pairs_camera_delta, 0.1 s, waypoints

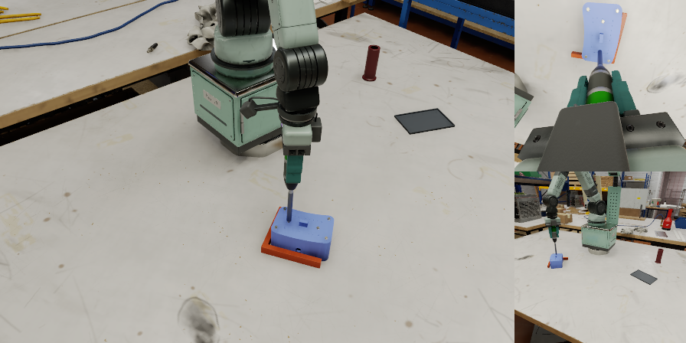R 69 -4 941, -1 76 65, 1 65 -76, 34. Camera 816, 0 -76 -65

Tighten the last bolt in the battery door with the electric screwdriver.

position x=+0 y=+2 z=+1 rotation rx=+0.1 ry=+0.4 rz=-0.6 grip=-34
